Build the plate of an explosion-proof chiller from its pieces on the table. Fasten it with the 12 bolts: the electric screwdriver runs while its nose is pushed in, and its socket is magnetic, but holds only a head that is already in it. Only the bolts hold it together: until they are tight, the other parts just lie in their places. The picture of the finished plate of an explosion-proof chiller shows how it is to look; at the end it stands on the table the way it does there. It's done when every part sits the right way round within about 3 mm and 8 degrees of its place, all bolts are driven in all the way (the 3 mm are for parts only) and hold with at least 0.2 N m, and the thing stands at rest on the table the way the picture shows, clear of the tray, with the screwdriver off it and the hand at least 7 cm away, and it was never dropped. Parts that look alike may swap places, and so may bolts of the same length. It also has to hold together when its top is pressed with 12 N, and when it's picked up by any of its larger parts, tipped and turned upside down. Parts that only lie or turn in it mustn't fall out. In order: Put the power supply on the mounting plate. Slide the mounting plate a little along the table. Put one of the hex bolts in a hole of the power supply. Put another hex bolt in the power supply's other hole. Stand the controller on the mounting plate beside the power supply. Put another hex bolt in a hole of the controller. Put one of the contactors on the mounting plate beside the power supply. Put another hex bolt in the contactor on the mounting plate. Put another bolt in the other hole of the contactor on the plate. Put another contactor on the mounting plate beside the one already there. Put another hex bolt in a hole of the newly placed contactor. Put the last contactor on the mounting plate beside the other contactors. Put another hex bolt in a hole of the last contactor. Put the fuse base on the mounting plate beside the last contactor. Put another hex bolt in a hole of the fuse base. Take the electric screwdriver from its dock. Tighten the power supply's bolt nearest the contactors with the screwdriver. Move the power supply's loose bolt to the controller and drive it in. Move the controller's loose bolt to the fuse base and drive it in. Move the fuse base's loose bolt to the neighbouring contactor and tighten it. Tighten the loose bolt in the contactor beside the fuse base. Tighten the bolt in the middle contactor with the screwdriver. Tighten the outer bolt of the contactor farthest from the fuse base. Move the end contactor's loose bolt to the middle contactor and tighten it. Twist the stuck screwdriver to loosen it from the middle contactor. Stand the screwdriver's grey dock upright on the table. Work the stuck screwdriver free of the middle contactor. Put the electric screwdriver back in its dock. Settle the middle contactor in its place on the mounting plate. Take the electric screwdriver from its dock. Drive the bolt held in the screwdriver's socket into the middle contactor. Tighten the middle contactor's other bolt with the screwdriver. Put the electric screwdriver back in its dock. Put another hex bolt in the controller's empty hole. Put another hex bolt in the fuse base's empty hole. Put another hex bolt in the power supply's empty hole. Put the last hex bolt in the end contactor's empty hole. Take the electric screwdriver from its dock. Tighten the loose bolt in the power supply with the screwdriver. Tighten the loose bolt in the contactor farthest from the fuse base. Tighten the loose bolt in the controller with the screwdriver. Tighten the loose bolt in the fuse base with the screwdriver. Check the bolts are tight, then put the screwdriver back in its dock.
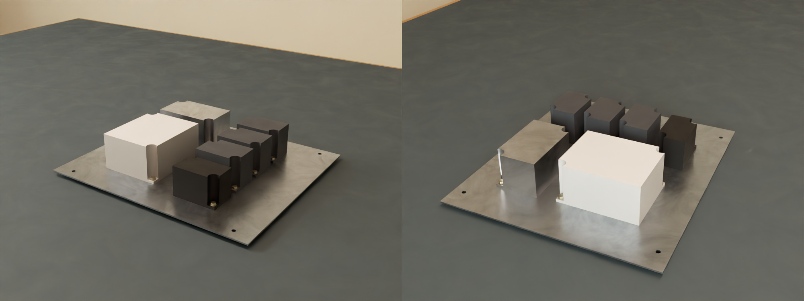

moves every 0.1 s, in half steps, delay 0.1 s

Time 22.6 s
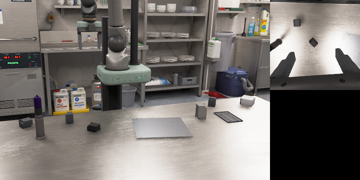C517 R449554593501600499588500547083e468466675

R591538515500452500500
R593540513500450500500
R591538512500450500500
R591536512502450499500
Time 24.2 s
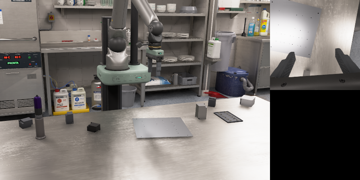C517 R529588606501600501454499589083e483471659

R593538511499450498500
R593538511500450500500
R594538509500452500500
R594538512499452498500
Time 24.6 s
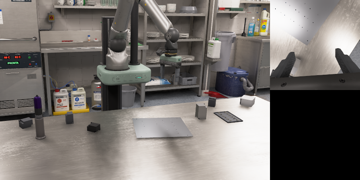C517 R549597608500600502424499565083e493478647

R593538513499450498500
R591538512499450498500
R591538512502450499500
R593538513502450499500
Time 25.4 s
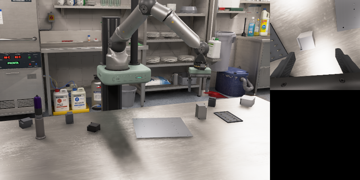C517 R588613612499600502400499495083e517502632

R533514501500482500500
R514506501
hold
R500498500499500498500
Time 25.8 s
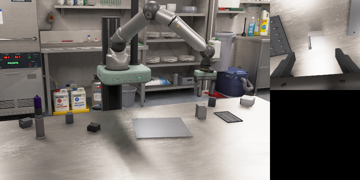C517 R594616613499600502401499483083e523508630

hold
hold
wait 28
R500500500500500500481
R500506500506500500500
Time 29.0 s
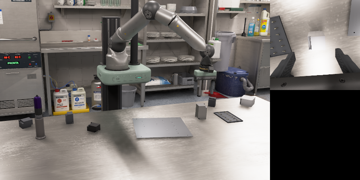C517 R594616613500600501401500483083e523508631

R499512498514500501500
R497526497527500504500
R499540498542500506500
R497550497553500507500
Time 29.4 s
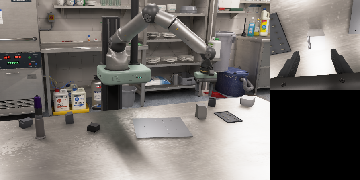C517 R593619612498599512401500483064e522513626

R499554496559500508500
R497554497556500508500
R497552500546500505500
R497546503529502504500
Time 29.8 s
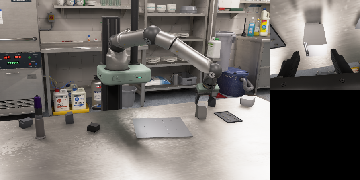C517 R593630611492585552401501484064e524542615

R498542507515500503500
R498536510507500502500
R499532511503500500500
R499524508
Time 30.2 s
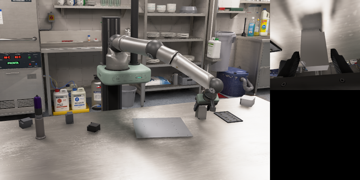C517 R592639612491576565401501484064e528558615

R500516506
R500508503
R498502501500500500460
R500500500500500500460
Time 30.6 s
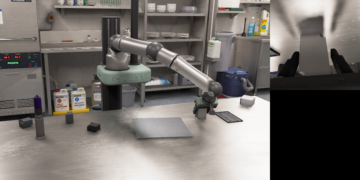C517 R592643613491576565401502484064e528560615

R500500500500500500460
R500500500500500500490
R500500500500500500490
R500500500500500500490
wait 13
R499492498
R497484500499502498500
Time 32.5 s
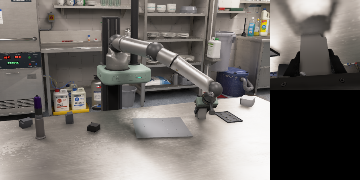C517 R592643614491576565401501484049e528560615

R492476496493508498500
R482470491487514500500
R467476483479524500500
R452486478469532500500
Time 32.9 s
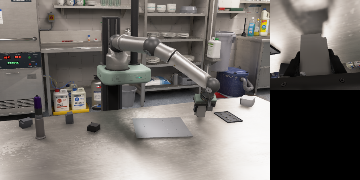C517 R589639613496581559400501492049e519545611

R438492474460540502500
R433496470457544508500
R430498467458546512500
R430498467458546515500
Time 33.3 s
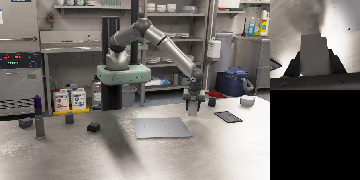C517 R578638608507593535402500520049e510526612

R429498468459546519500
R427498470460546524500
R426498471462544527500
R424496475465544530500
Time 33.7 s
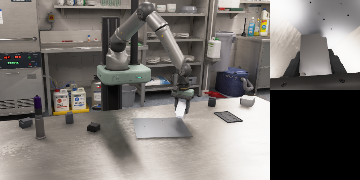C517 R562639602500600502415499553049e517508626

R421496475467546533500
R420496476470546536500
R420494476473546539500
R421494478475546542500
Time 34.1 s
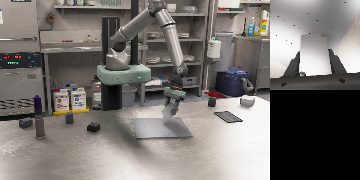C517 R543639596470593481443498582049e535507644

R421494481482546544500
R422494485485544544500
R434498487488538539500
R450506493493530532500
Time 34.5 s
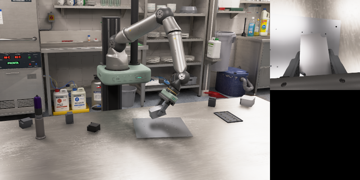C517 R528638593440578484472498596049e542516644

R466516497498520523500
R482524497499512511500
R493522498500504506500
R497516500
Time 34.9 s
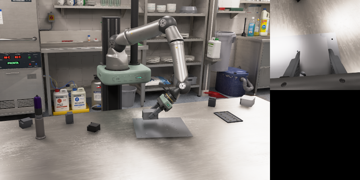C517 R520642591426567493489498599049e545528640

hold
R501500502
hold
hold
hold
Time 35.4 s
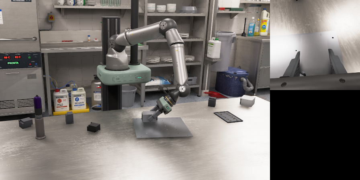C517 R520644591425566493489498599049e546530640

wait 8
R500500500
R500504500
R500508500
R500512500
R500512500
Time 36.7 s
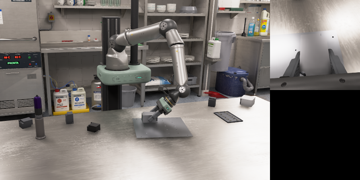C517 R520645591425566493489498599049e546531639

R500508500
R502504499
R502504499
R502502499
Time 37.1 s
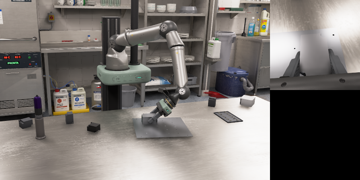C517 R520647591425566493489498599049e547533639

hold
R503502500
R501502502
hold
R500502503
R498502501
R497502500
hold
R499502498
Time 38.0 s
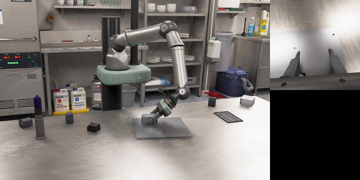C517 R520648591425566493489498599049e547533639

hold
R500502500
hold
hold
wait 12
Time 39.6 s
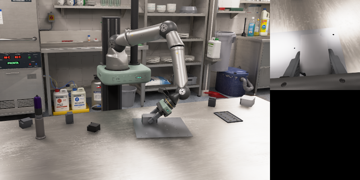C517 R520648591425566493489498599049e547533639

hold
hold
hold
hold
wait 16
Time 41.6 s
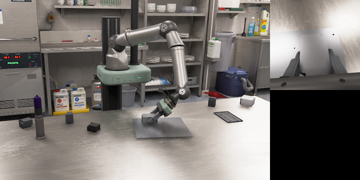C517 R520648591425566493489498599049e547533639

hold
hold
hold
hold
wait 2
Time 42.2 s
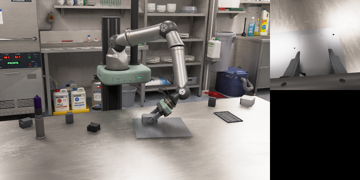C517 R520648591425566493489498599049e547533639

R500502500500500500514
R500502500500500500512
hold
hold
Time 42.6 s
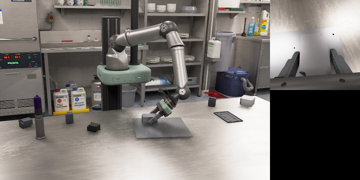C517 R520648591425566493489498599061e547533639

hold
R502494499
R504484499
R507470499
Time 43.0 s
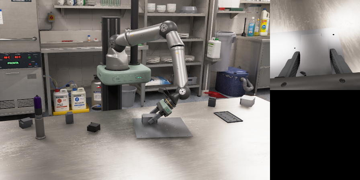C517 R520647591425566493489498599061e547533639

R511458501
R517452496500506494500
R521454488501514492500
R523468475501528486500
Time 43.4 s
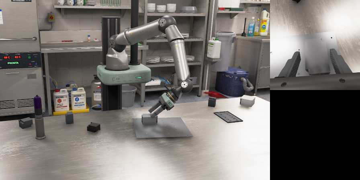C517 R524637590426568496493498600061e545526640

R527488467500540479539
R526502457497548474500
R527510451494554471500
R530512446490556469500
